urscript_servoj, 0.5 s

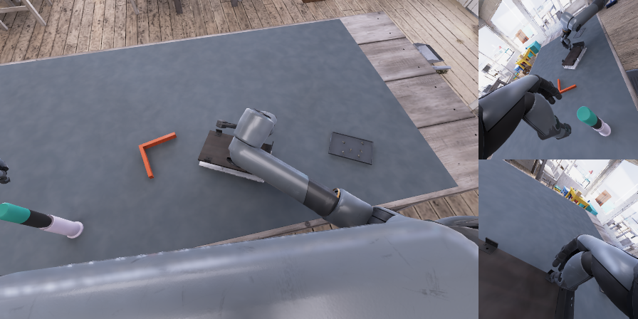R joints 10 22 -46 106 -14 -91 80, 499 -117 82, 0 0 -100, 86 -51 0, 10, tips 17 34 123, 25 60 124, 6 59 125, -13 40 66. L joints -36 57 49 122 105 -90 -53, 325 475 280, 0 0 -100, -58 82 0, 55, tips 17 -11 123, 27 -82 125, 6 -83 124, -16 -83 121. Torso joints 714. Base. Camera 113 -8 689, 45 -6 -89, -12 -99 0
servoj([0.1765, 0.3755, -0.8076, 1.8534, -0.2530, -1.5853, 1.3960]) # right
rq_move(229) # right
set_thumb([0.017, 0.034, 0.123]) # right
set_index([0.025, 0.060, 0.124]) # right
set_middle([0.006, 0.059, 0.125]) # right
set_ring([-0.013, 0.040, 0.066]) # right
servoj([-0.6298, 0.9906, 0.8543, 2.1226, 1.8287, -1.5645, -0.9179]) # left
rq_move(108) # left
set_thumb([0.017, -0.011, 0.123]) # left
set_index([0.027, -0.082, 0.125]) # left
set_middle([0.006, -0.083, 0.124]) # left
set_ring([-0.016, -0.083, 0.121]) # left
set_torso([0.714])
set_base([0.000, 0.000, 0.0000])

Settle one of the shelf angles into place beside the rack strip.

servoj([0.1697, 0.3747, -0.8136, 1.8273, -0.2603, -1.5567, 1.4086]) # right
set_index([0.025, 0.061, 0.125]) # right
rq_move(107) # left
set_thumb([0.016, -0.010, 0.123]) # left
set_base([0.000, 0.000, -0.0003])
